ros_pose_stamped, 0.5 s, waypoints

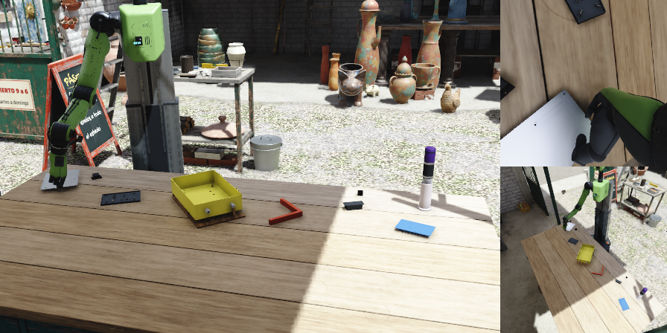R 466 -378 797, -54 -43 -72, 76 12 -64, 21, tips 17 21 106, 17 71 107, 6 43 74, -10 40 66. Base. Camera 2491 177 1590, -92 11 -37, 13 99 -3
pose: {position: {x: 0.4662, y: -0.3776, z: 0.7968}, orientation: {x: -0.555, y: -0.744, z: 0.360, w: 0.094}}
gripper: {position: 0.0208}
thumb: {thumb_x: 0.0168, thumb_y: 0.0214, thumb_z: 0.1063}
index: {index_x: 0.0172, index_y: 0.0711, index_z: 0.1075}
middle: {middle_x: 0.0064, middle_y: 0.0433, middle_z: 0.0739}
ring: {ring_x: -0.0099, ring_y: 0.0401, ring_z: 0.0663}
base: {forward: 0.0000, left: 0.0000, turn_left: 0.000}

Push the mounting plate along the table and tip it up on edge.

pose: {position: {x: 0.4635, y: -0.3782, z: 0.8053}, orientation: {x: -0.556, y: -0.743, z: 0.361, w: 0.090}}
gripper: {position: 0.0215}
thumb: {thumb_x: 0.0164, thumb_y: 0.0217, thumb_z: 0.1066}
index: {index_x: 0.0173, index_y: 0.0718, index_z: 0.1075}
middle: {middle_x: 0.0064, middle_y: 0.0434, middle_z: 0.0736}
ring: {ring_x: -0.0099, ring_y: 0.0401, ring_z: 0.0664}
base: {forward: 0.0001, left: 0.0000, turn_left: 0.001}
